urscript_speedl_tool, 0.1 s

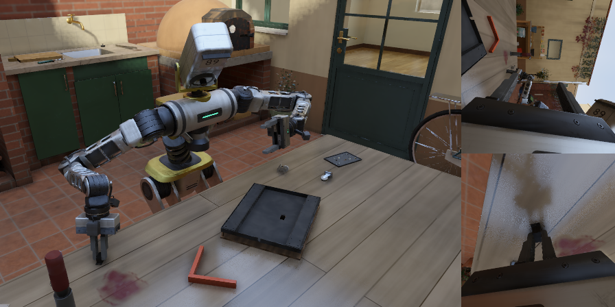R -374 726 832, -1 97 -26, 100 0 -3, 14. L 122 485 1134, -62 -3 -78, -11 -99 13, 78. Base. Camera 748, 0 43 90, 100 -1 0

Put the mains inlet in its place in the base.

speedl(in_tool([-0.006, 0.076, -0.082, -0.14, 0.16, -0.05]), a=5) # right
rq_move(255) # right
speedl(in_tool([-0.014, -0.110, -0.014, 0.00, 0.00, 0.00]), a=5) # left
rq_move(148) # left
set_base([0.000, 0.000, 0.00])
